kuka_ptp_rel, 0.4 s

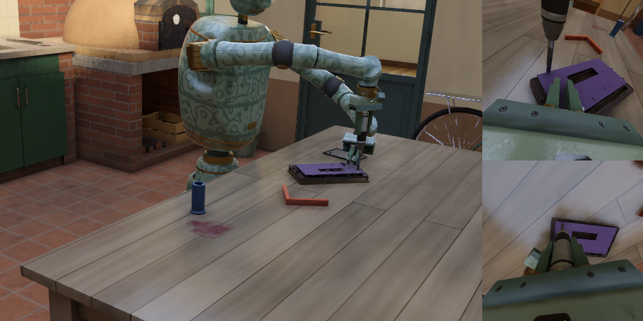R joints 109 1 -114 46 -96 96 -142, 623 -48 187, 0 0 -100, -42 -91 0, 31. L joints 68 24 -82 65 -54 43 -97, 583 -10 61, 14 -90 -41, -99 -15 0, 12. Torso joints 278. Base. Camera 1324 -1947 692, -50 81 -30, 84 54 5

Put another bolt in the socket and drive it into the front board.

R: PTP_REL {A1 -0.50, A2 0.10, A3 -0.03, A4 0.18, A5 -0.10, A6 -0.59, A7 0.38}
R: GRIP(21.3)
